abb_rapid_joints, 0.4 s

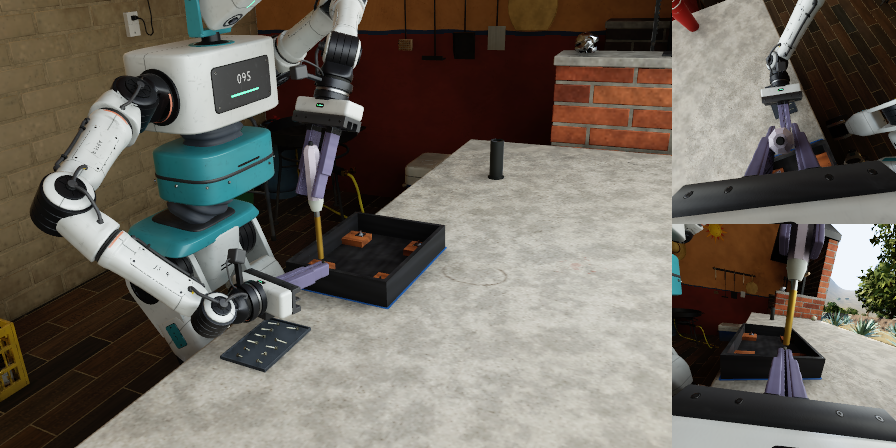R joints 49 66 -90 84 5 60 -133, 434 -190 82, 21 97 -8, 98 -21 0, 1. L joints 123 -10 -118 70 -29 54 135, 429 -198 247, -7 -42 -90, -98 21 -2, 28. Torso joints 326. Base. Camera 1050 -1151 637, -48 80 -38, 87 49 -5
T_ROB_R: MoveAbsJ [48.7,65.6,-90.0,83.7,5.2,59.9,-132.8], vmax, fine, tool0;
T_ROB_R: g_MoveTo 1.3;
T_ROB_L: MoveAbsJ [122.7,-9.8,-118.2,69.9,-28.9,54.4,135.0], vmax, fine, tool0;
T_ROB_L: g_MoveTo 28.1;
Set_torso [326.4];
Set_base [0.0,0.0,0.0];

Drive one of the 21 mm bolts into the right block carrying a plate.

T_ROB_R: g_MoveTo 0.0;
T_ROB_L: MoveAbsJ [122.6,-9.2,-118.4,70.6,-29.1,53.9,134.8], vmax, fine, tool0;
T_ROB_L: g_MoveTo 0.0;
Set_base [0.0,-0.1,0.0];
